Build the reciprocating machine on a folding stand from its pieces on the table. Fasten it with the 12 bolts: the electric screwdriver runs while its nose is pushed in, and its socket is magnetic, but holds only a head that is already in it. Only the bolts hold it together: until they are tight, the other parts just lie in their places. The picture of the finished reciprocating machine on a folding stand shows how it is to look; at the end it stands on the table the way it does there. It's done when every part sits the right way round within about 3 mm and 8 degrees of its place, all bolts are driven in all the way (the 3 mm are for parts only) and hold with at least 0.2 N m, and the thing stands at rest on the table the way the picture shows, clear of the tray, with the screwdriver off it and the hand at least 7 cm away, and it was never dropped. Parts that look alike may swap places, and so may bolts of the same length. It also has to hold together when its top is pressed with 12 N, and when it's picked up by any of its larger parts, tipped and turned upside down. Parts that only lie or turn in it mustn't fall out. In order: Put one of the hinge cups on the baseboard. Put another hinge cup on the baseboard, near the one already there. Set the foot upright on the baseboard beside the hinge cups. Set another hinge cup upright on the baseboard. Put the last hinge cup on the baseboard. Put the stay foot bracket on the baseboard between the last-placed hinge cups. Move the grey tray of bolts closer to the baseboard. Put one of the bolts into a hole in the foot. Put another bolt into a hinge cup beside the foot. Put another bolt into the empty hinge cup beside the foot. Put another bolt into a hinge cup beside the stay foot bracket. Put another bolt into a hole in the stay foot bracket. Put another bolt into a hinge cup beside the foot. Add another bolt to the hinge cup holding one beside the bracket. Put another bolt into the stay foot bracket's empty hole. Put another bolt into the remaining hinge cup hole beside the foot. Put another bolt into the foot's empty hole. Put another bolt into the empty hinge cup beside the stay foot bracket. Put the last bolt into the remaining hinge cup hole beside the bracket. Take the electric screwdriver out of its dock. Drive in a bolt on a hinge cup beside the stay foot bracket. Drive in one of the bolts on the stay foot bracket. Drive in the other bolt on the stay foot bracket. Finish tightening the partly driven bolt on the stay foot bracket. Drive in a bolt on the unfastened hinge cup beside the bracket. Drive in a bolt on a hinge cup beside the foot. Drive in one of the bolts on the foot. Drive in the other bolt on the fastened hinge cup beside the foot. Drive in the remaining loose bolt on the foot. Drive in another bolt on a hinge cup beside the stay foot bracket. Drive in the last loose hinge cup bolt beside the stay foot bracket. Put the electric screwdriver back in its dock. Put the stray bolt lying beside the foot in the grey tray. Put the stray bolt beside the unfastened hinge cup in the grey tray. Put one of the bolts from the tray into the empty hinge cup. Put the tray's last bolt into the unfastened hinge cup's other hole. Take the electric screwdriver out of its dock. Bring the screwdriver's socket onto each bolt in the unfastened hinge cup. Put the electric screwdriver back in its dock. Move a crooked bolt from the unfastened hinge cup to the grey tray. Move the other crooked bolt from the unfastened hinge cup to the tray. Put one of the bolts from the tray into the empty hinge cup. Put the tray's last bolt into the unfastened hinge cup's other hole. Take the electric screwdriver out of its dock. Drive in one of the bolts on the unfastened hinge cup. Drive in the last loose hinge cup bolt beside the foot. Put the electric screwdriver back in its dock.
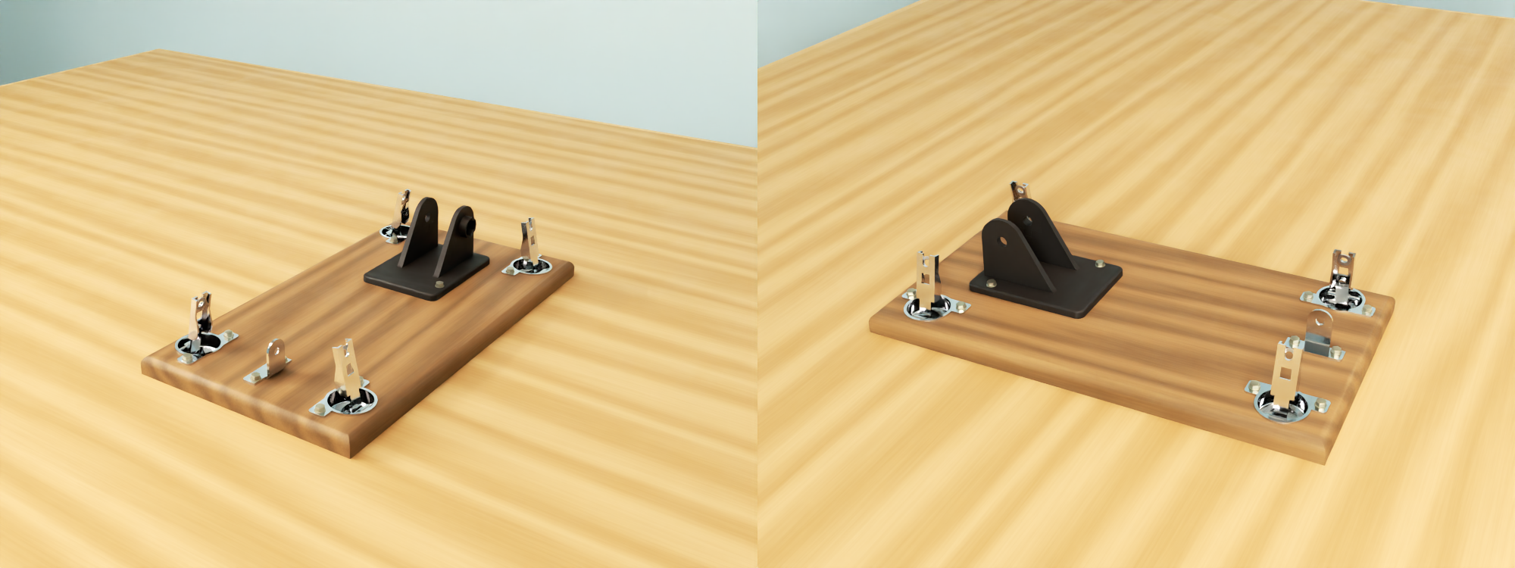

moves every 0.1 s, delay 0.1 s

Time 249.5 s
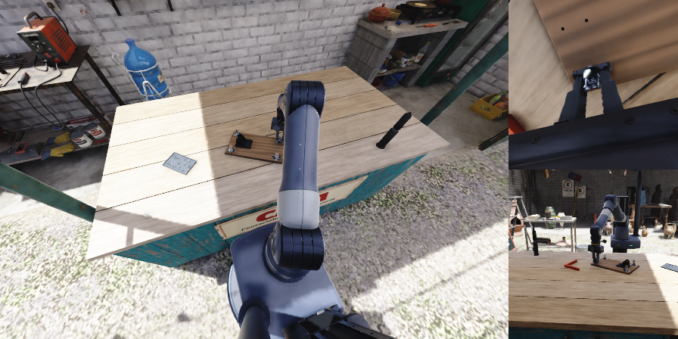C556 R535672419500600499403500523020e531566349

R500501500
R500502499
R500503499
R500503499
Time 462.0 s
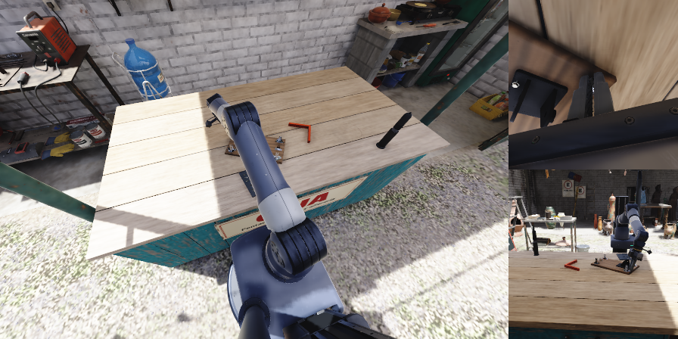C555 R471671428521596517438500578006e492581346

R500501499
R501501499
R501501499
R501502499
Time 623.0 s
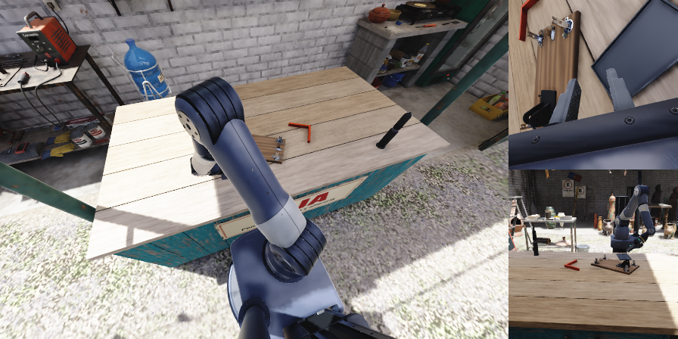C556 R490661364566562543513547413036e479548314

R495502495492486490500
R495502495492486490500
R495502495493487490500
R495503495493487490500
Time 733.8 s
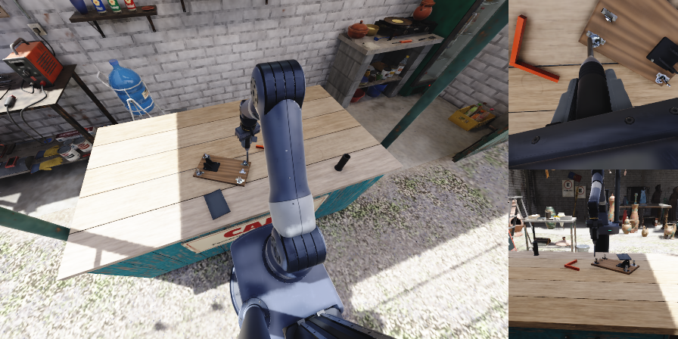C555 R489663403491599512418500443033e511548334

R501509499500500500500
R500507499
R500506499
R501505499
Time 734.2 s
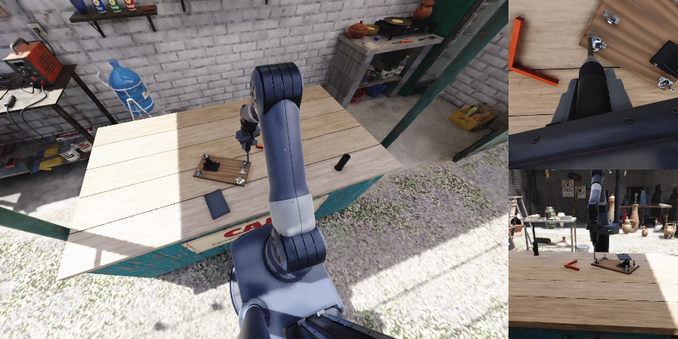C555 R489667403491599512418500443033e511550336

R501503499
R500501499
R500501499
hold
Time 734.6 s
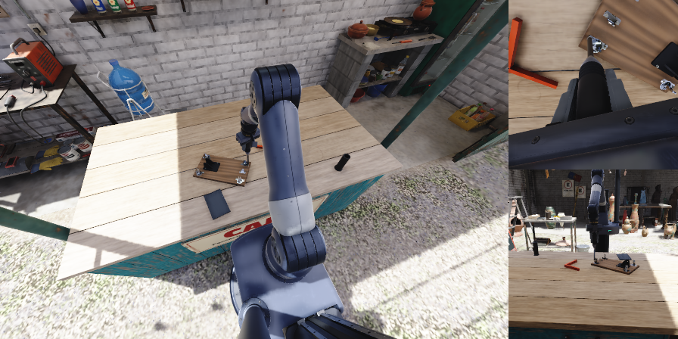C555 R489669403491599513418500443033e510551338

R501501499
hold
R501501499
hold
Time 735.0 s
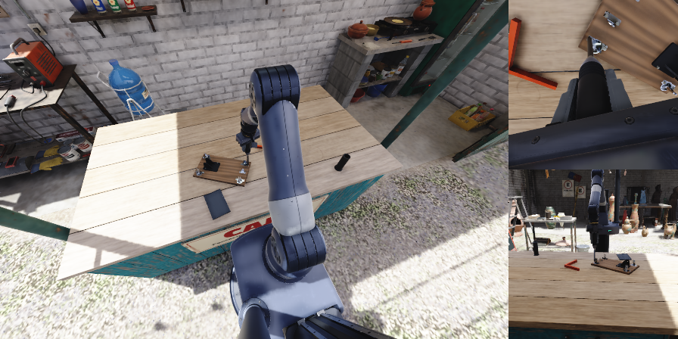C555 R489670403491599512418500443033e510552338

R501501499
hold
R500501499
hold
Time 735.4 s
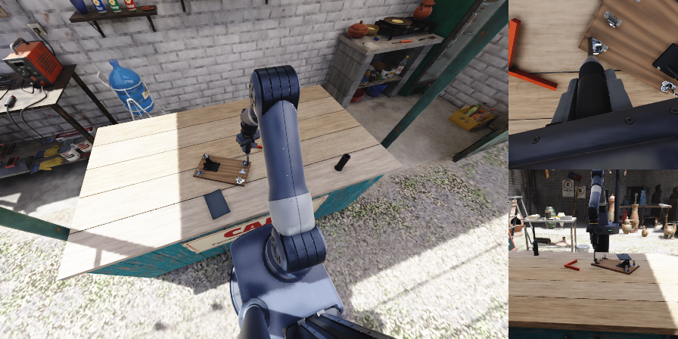C555 R489671403491599513418500443033e510552338

hold
hold
R500500499
R500500500
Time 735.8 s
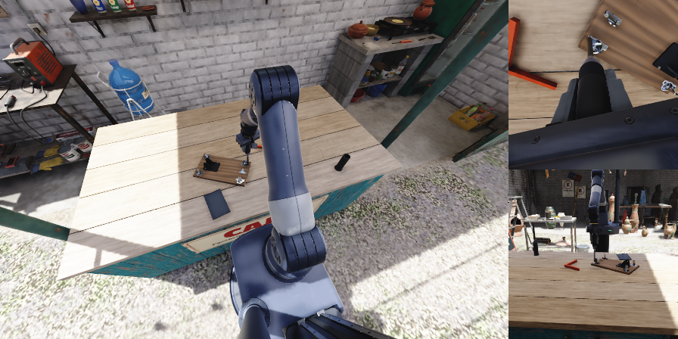C555 R489672403491599513418500443033e510552339

hold
R500500500
hold
hold
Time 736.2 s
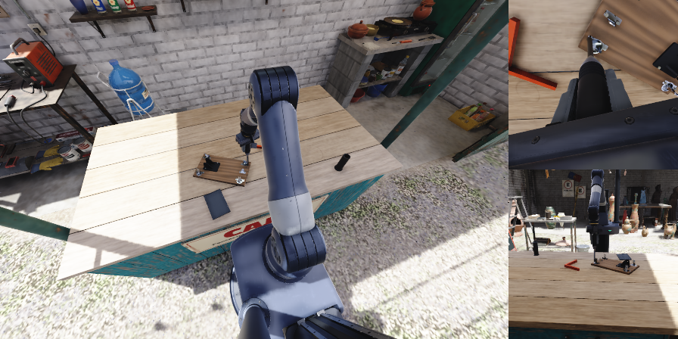C555 R489672403491599512418500443033e510553339

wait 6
R500500499
hold
R500501499
hold
R500502499
hold
R500502499
hold
R500503499
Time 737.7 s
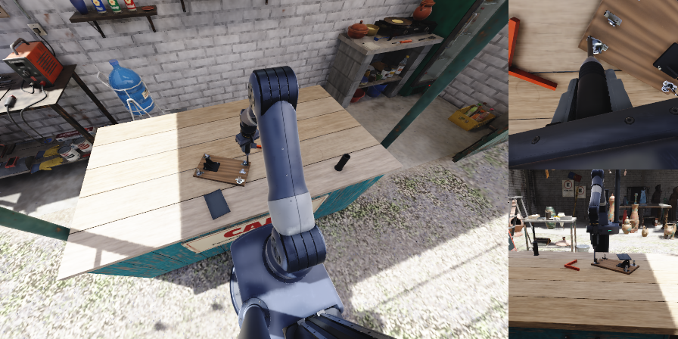C555 R489672403492599513418501443033e509553339

hold
hold
hold
hold
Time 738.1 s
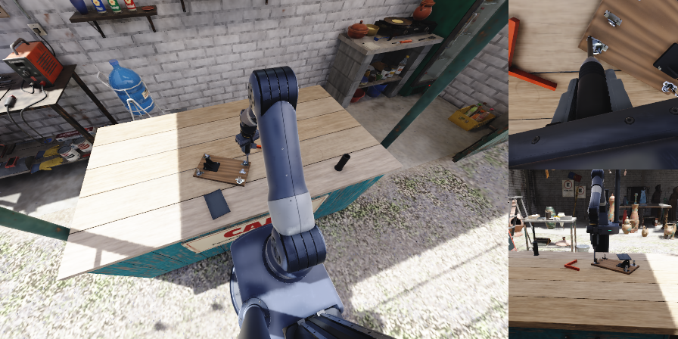C555 R489672403492599513418501443033e509553339

hold
hold
hold
hold
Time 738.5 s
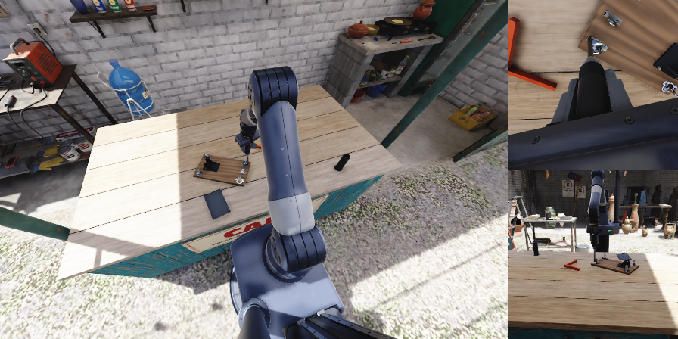C555 R489672403492599513418501443033e509553339

hold
R501503500
hold
hold
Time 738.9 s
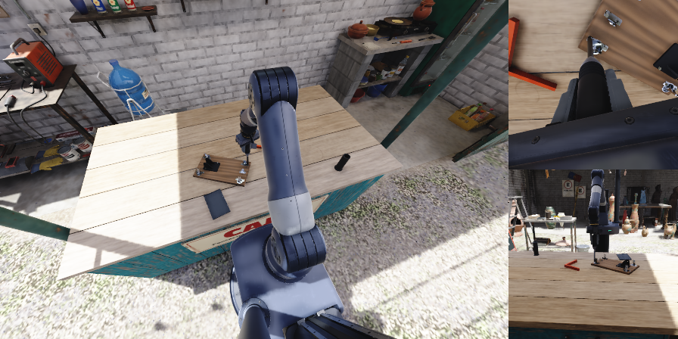C555 R489672403491599513418500442033e510553339

R500502499
hold
hold
hold
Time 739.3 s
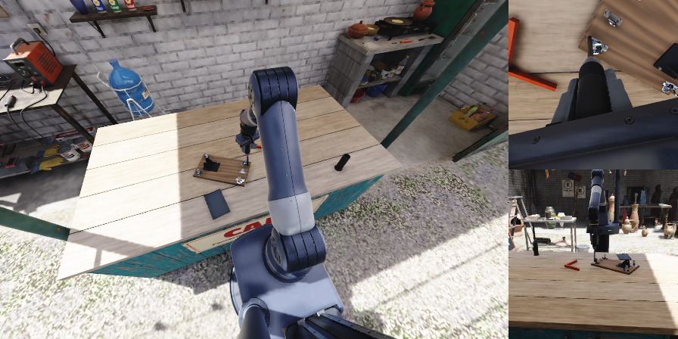C555 R489673403491599513418500443033e510553340

hold
hold
hold
hold
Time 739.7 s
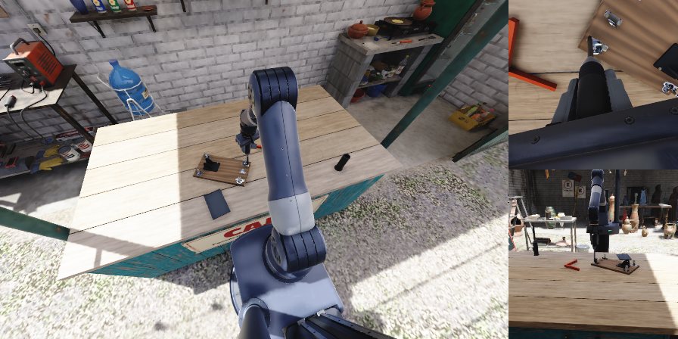C555 R489673403491599513418500443033e509553339

hold
hold
R500502499
hold
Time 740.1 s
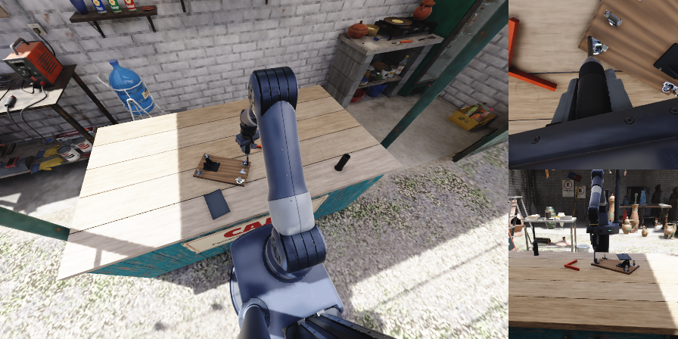C555 R489673403491599513418500443033e509553340

hold
hold
hold
R500502499
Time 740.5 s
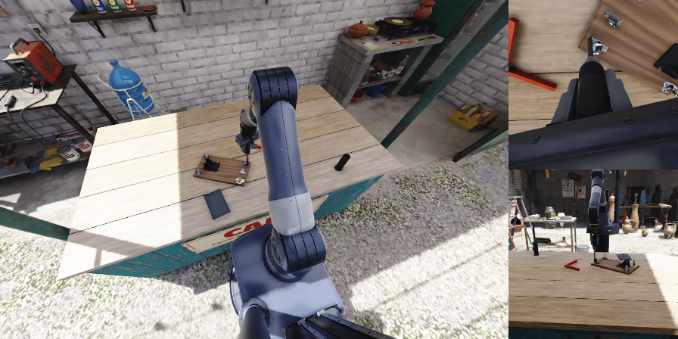C555 R489673403492599513418500443033e509553340

hold
hold
R500503499
hold
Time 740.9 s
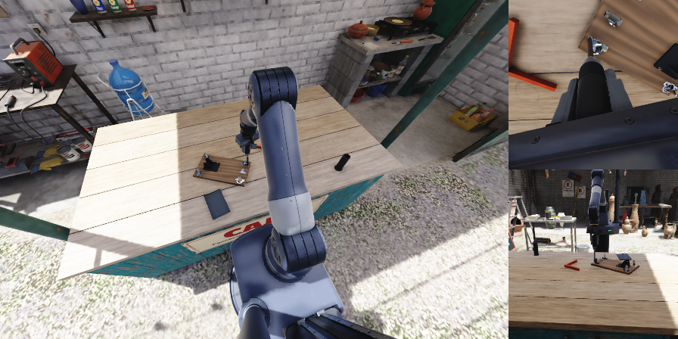C555 R489673403492599513418500443033e509553340

hold
hold
hold
hold
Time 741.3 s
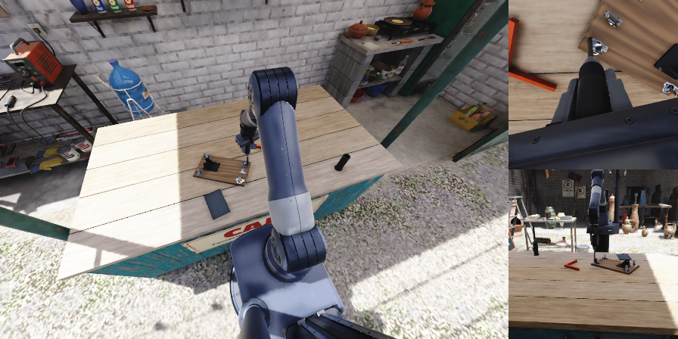C555 R489673403492599513418501443033e509554340

hold
hold
hold
hold
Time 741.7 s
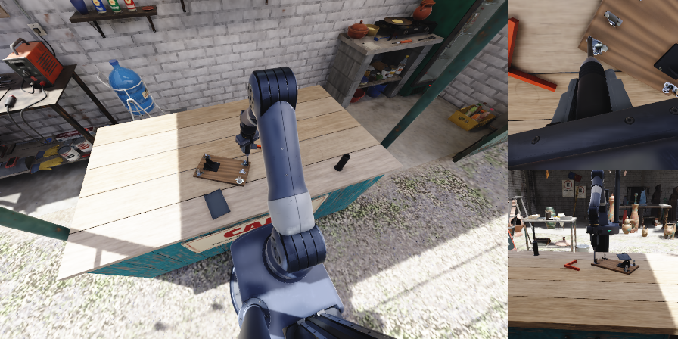C555 R489673403492599513418501443033e509554340

hold
hold
hold
hold
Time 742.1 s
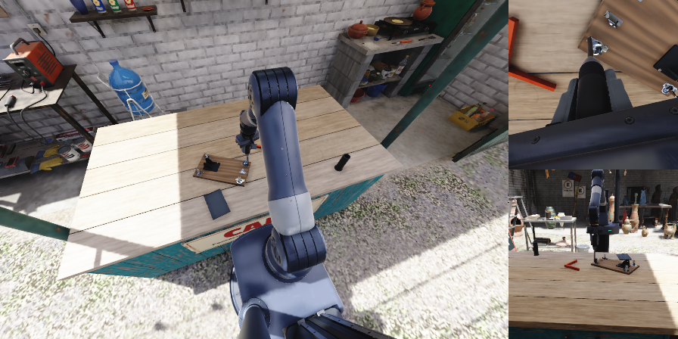C555 R489673403492599513418501442033e509554340

hold
R500502500
hold
hold
hold
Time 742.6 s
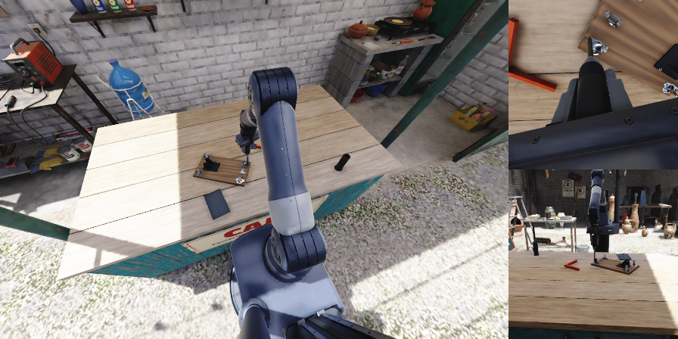C555 R489673403492599512418500443033e509554340

hold
hold
hold
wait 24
R500501499
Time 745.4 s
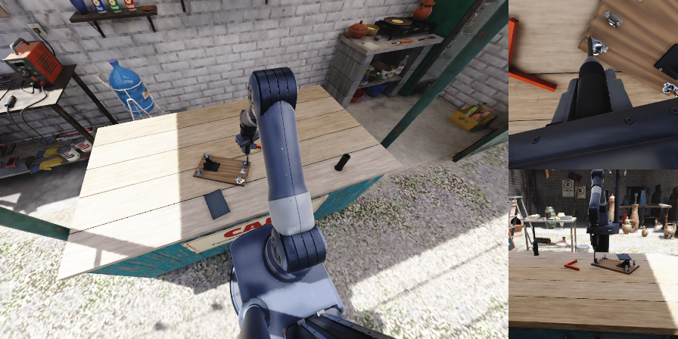C555 R489673403492599512418500443033e509554340

R499499497502500500500
R498498494504500499500
R496498491507500498500
R495499489509500496500
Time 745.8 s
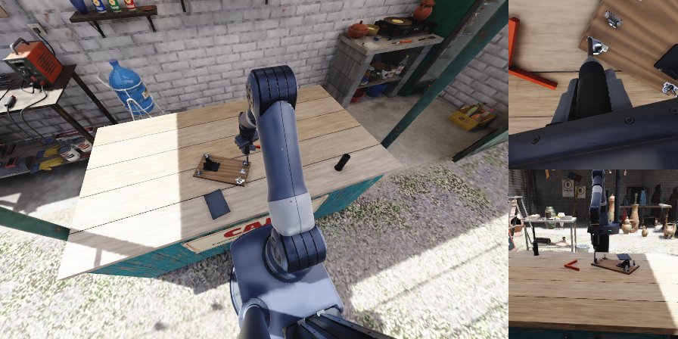C555 R488673402493598517418504443033e509552338

R494500487510500495500
R494501486511500495500
R494502485511500495500
R494502486510500495500
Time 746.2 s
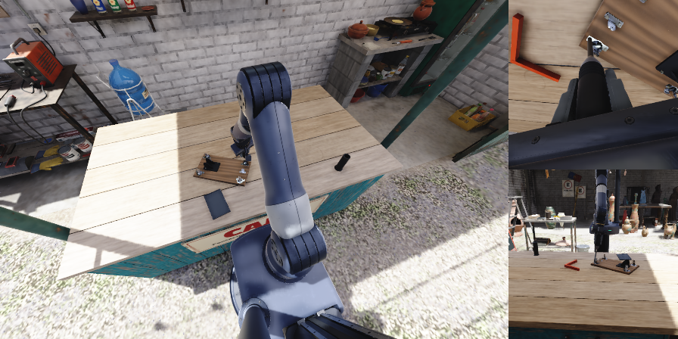C556 R489675391501594534419521445033e508550327

R494503487509500495500
R495502488507500496500
R497501490505500498500
R499499493503500500500
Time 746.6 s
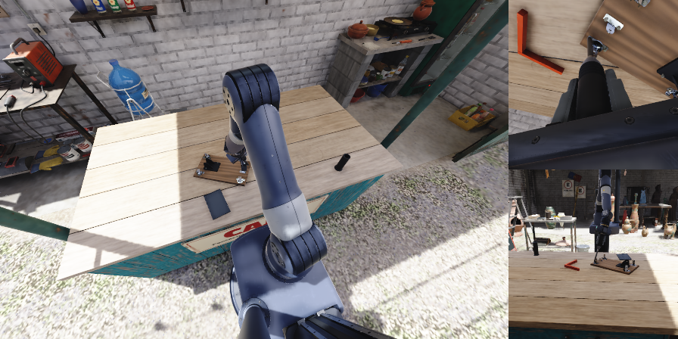C556 R486677386508588547421534449033e502550324

R499498495
R499496497500500500500
R500495498
R500493499500500500500
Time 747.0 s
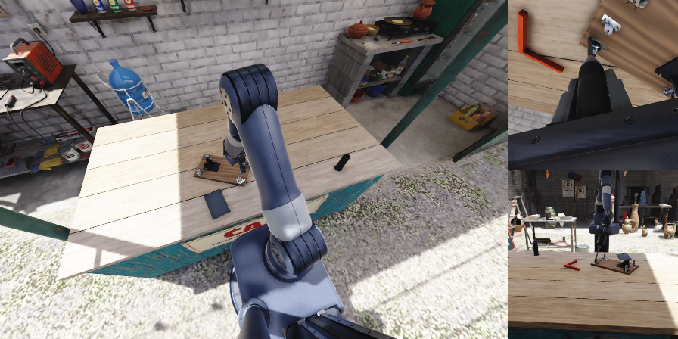C555 R482674390509587548421535450033e497548328

R500491499499500501500
R501488498499500501500
R501483498499500501500
R502482498498500501500
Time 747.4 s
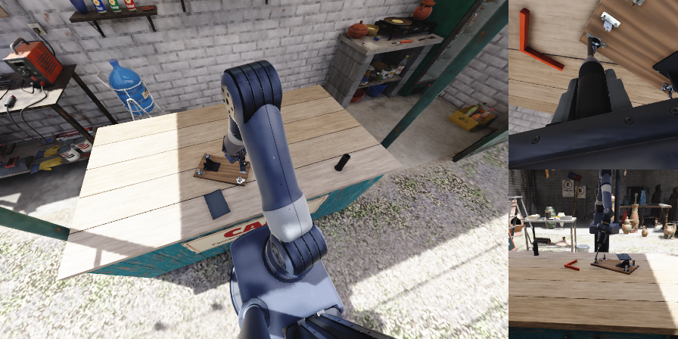C555 R482670390508588547421534449033e498545326

R502483498497500501500
R502485499496500502500
R502487500494500503500
R502487502493500504500
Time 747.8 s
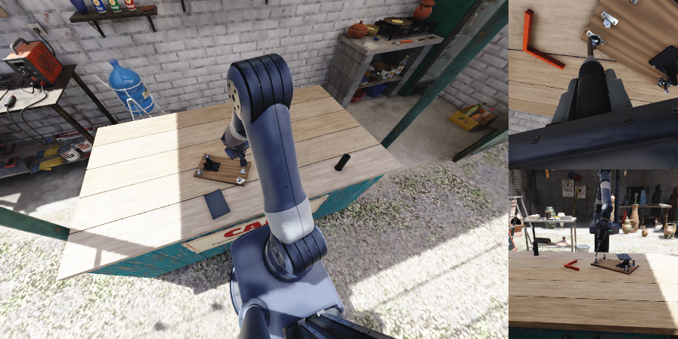C556 R486666384505591541420529447033e505543317

R502488501491500504500
R502488502490500505500
R503490502489500506500
R503492502489500506500
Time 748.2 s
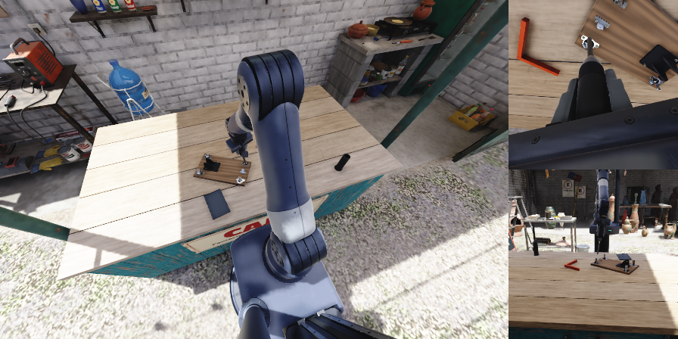C555 R483659390497597526418513444033e507540322

R502496502490500505500
R502501501492500504500
R502506499495500503500
R501506498
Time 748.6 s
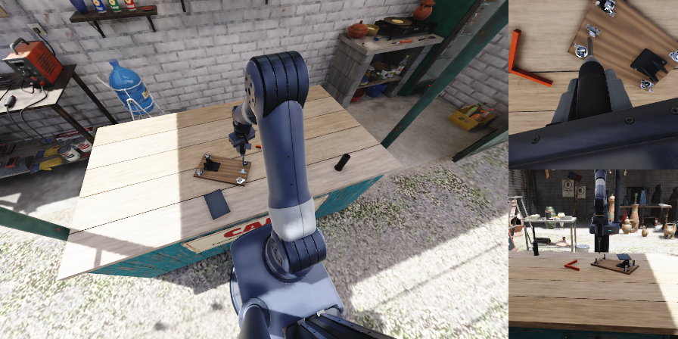C555 R484659391491599514418501443033e509541325

hold
hold
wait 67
R501499500
R502501501
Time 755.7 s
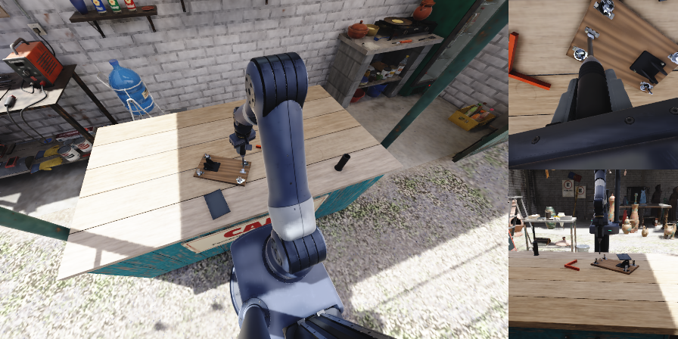C555 R484660391491599513418500443033e509542326

R503503501499500500500
R504503501
R504503501
R504502501
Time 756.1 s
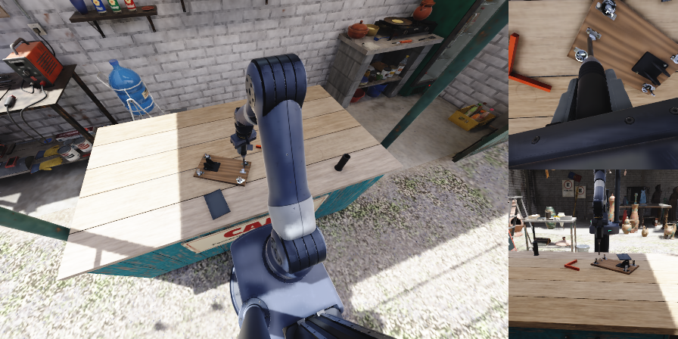C555 R485662391491599512418499443033e509543328

R504503502
R503503502
R503503501
R503503500
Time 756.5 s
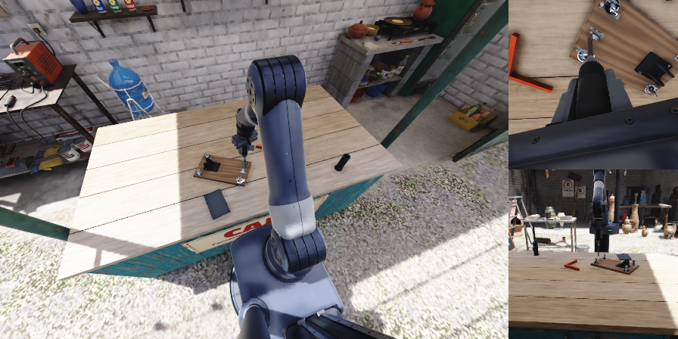C555 R486664392491599512418500443033e510544329

R502504499
R501504499
R500504499
R500504499
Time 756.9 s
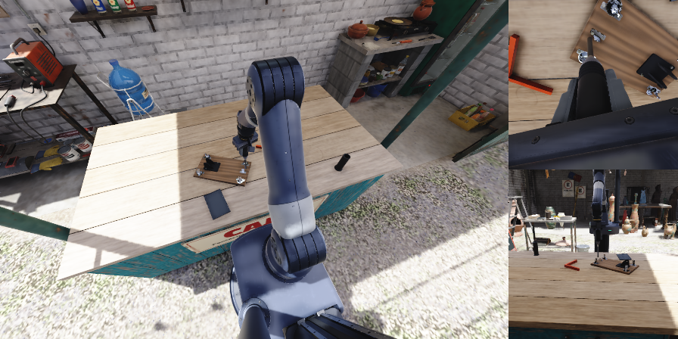C555 R486666393491599512418500443033e509545331

R501504499
R501504499
R501504499
R501504499
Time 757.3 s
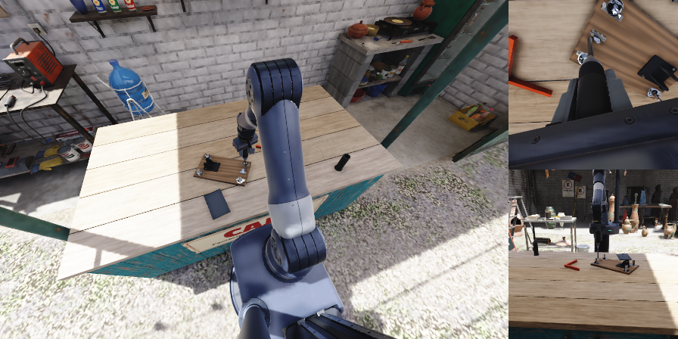C555 R486669393491599512418500443033e509546332

R501504499
R501503499
R501503499
hold
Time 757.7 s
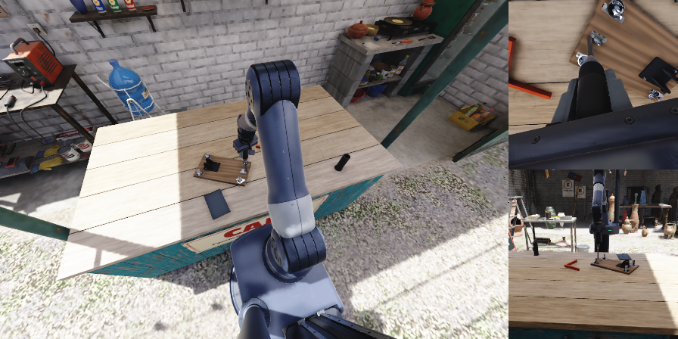C555 R486671392491599512418500443033e509548333

R500500499
hold
hold
R500498498
R500498497
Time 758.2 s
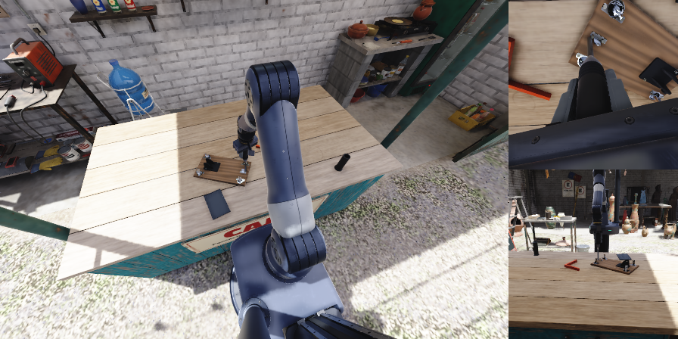C555 R486671392491599512418500443033e508548334

R499498497
R499498497
hold
R500498498
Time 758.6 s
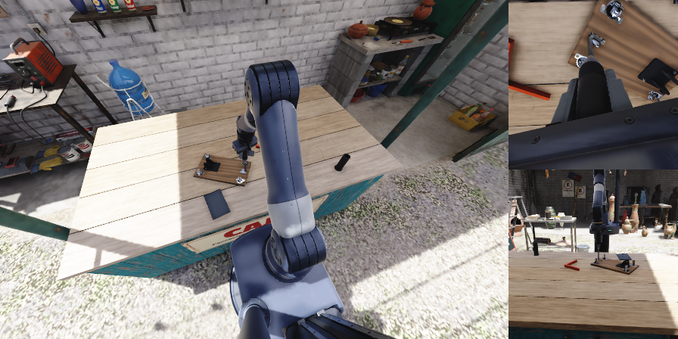C555 R486671392491599512418500443033e508548333

R500498498
hold
hold
hold
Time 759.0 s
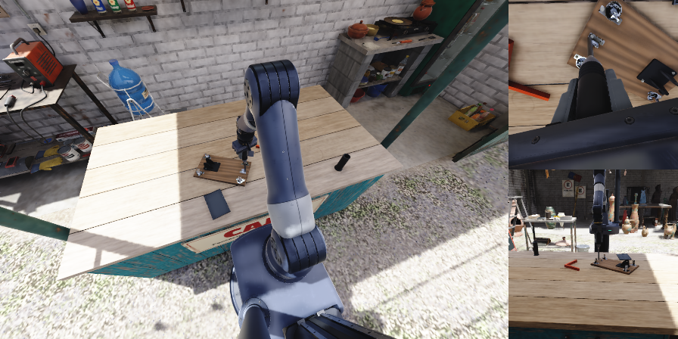C555 R485671391491599512418500443033e508547333

hold
hold
hold
hold
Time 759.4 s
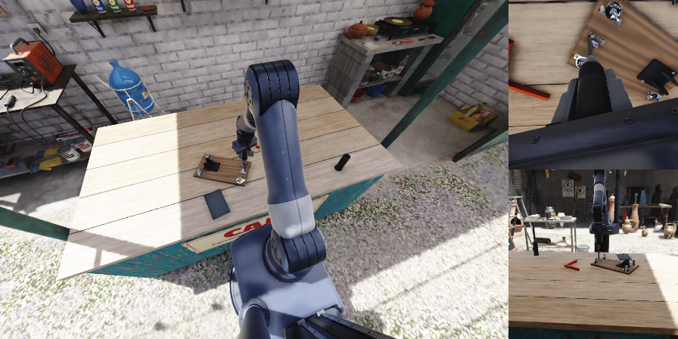C555 R485671391491599512418500443033e508547333

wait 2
R501498500
R501497500
R502495500
R501493500
R501492500
R501490499
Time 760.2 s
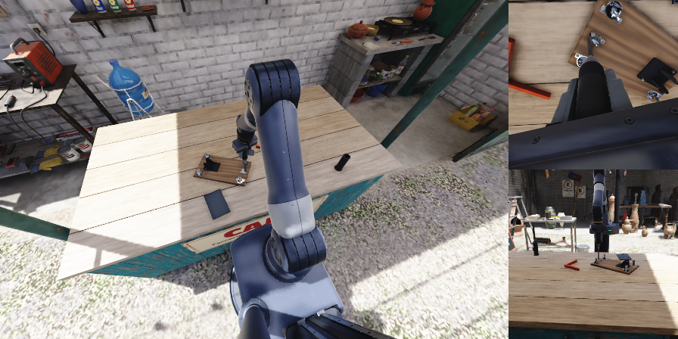C555 R486670392491599512418500443033e508547332

R500487499
R498485498
R497484497
R497485498501500500500
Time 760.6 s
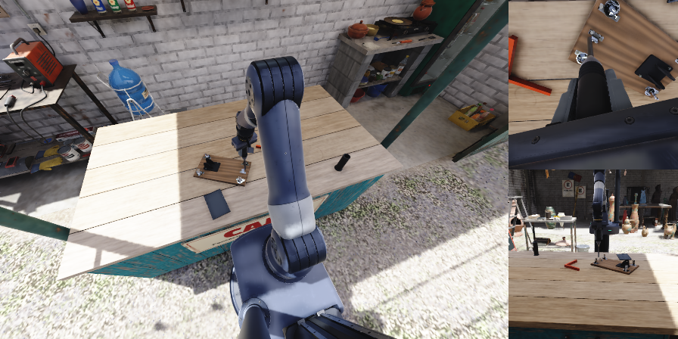C555 R485665391491599512418500443033e509545330

R497488498
R498491498
R500495498
hold
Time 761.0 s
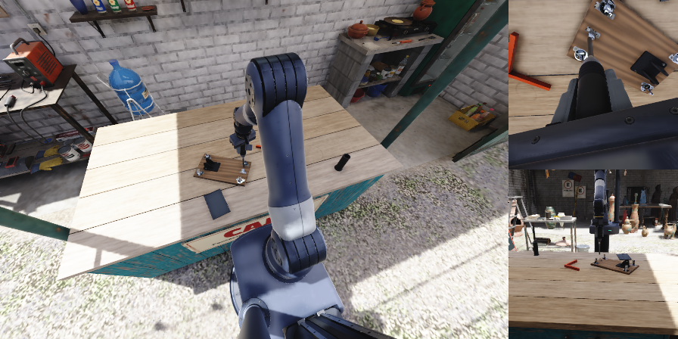C555 R484660391491599513418500443033e509542327

hold
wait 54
R500499498
R500501497
R500502496
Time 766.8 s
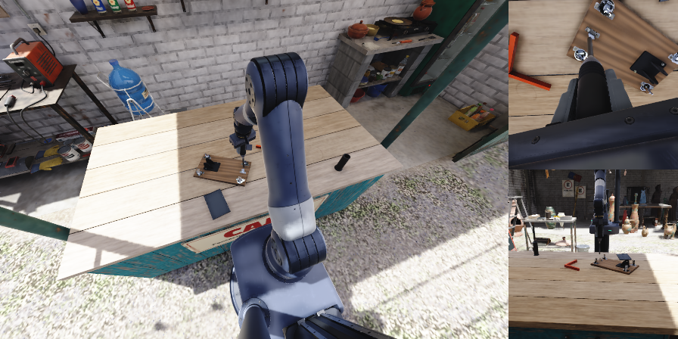C555 R484660390491599513418500443033e509542326

R500503495
R499503495
R499502495
R500502495
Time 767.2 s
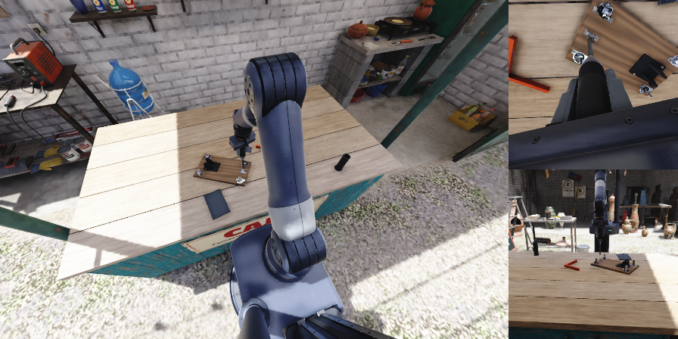C555 R483662389491599513418500443033e509542326

R500502495
R500503495
R500503497
R500504498
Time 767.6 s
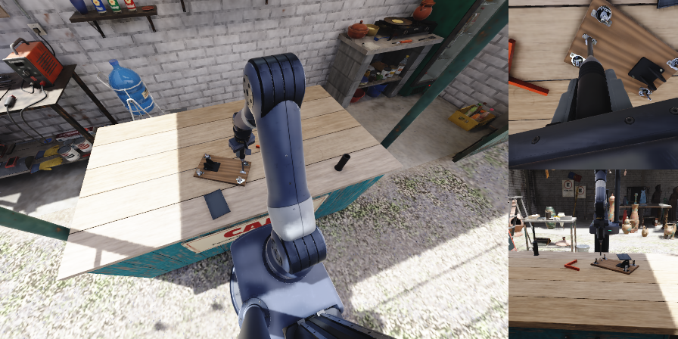C555 R483664387491599513418500443033e508542326

R500504499
R501504499
R501504499
R501504499
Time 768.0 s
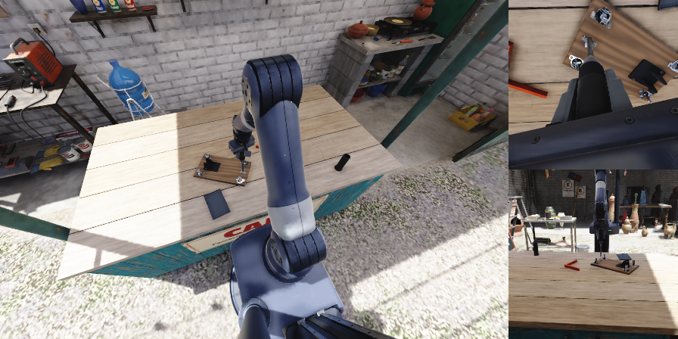C555 R483666387491599513418500443033e508543328

R501504499
R501504499
R501505499
R500505499
